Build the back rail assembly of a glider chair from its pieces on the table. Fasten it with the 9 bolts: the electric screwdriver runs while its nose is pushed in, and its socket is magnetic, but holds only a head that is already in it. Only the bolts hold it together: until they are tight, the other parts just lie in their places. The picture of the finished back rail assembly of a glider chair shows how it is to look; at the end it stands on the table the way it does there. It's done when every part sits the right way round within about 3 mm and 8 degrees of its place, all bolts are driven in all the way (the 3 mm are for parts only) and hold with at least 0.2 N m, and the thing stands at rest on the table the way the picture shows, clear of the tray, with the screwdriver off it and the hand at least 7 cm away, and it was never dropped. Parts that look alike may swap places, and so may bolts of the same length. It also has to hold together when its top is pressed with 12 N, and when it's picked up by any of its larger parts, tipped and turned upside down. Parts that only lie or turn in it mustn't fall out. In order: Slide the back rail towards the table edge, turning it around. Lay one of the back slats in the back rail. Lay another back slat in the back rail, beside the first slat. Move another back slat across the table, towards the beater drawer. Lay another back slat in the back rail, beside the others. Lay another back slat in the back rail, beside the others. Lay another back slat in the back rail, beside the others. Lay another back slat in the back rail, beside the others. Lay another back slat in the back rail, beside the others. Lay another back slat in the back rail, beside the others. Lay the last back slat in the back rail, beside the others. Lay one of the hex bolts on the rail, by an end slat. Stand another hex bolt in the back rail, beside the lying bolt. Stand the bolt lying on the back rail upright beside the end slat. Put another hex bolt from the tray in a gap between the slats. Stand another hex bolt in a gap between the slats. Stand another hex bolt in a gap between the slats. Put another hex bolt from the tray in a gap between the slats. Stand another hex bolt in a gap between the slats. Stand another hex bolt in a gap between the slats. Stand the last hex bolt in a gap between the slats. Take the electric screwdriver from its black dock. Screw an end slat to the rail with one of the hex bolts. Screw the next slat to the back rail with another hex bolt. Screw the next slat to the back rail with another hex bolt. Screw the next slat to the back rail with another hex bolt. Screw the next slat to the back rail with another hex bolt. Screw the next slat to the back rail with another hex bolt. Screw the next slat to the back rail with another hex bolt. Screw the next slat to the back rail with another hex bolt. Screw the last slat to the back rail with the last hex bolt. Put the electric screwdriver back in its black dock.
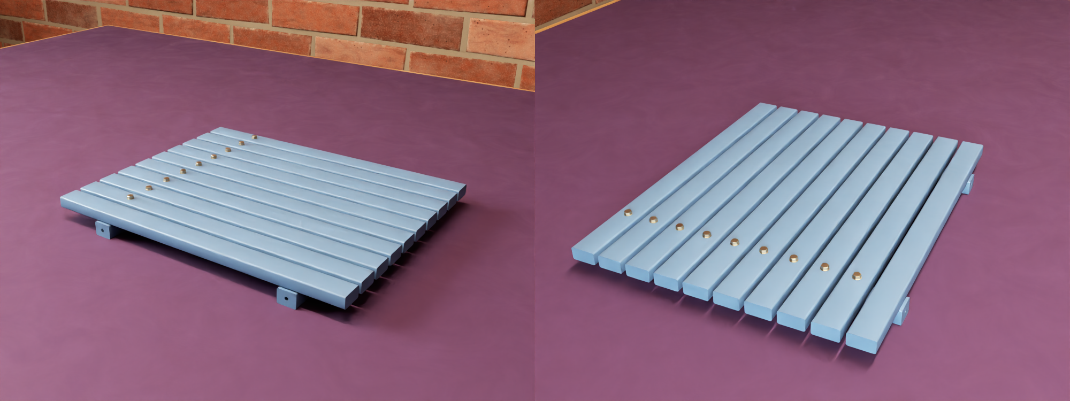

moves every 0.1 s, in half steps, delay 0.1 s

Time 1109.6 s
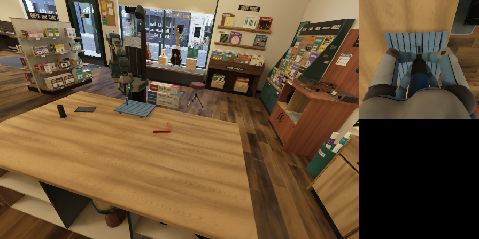C530 R390634577499600502585500552025t500477656i523500655m500522656r479500656e356532627

R500506500t499516492i475497485m494476486r527497484
Rt499516492i475497485m494476486r527497484
R500508500t499516492i475497485m494476486r528497483
Rt499516492i475497485m494476486r528497483
